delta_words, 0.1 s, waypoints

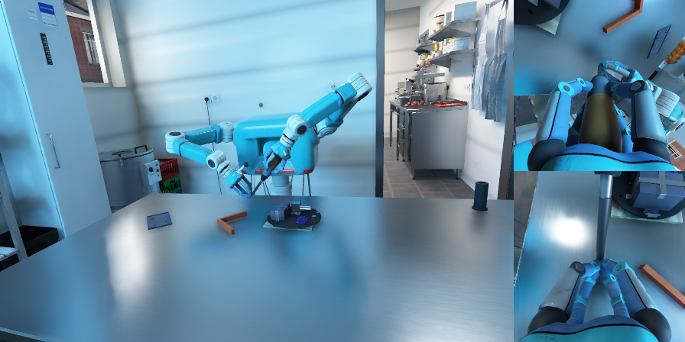R -72 423 1262, 62 75 -21, -71 44 -55, 0, tips 0 -4 123, 5 0 123, 0 6 123, -6 0 124. L 27 304 1231, -57 80 17, -52 -19 -83, 27, tips 0 22 122, 20 0 122, 0 -18 122, -18 0 122. Base. Camera 483, -2 24 97, 100 9 0

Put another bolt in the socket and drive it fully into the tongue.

R up 1 tipaway 0t500517488i476500482m500475482r526500482 L right 1 tipnear 7 cw 10 tipleft 2 close 14t502468478i458503462m509536471r533505475 B499500500
